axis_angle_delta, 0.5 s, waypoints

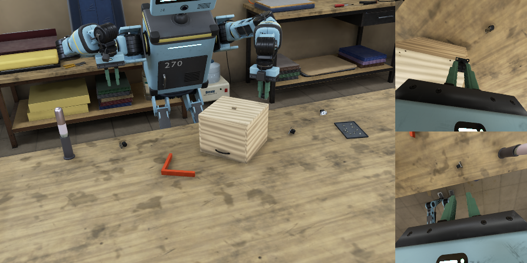R 449 -386 1044, 0 0 -100, 1 -100 0, 24. L 657 206 972, 0 0 -100, 73 68 0, 16. Base. Camera 2041 -462 1622, -85 23 -47, 28 96 -5

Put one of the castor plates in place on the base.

right position: 0.0 0.0 0.0
left position: 1.3 -1.5 -0.6; gripper: 0.0
base: 0.0 0.0 0.0
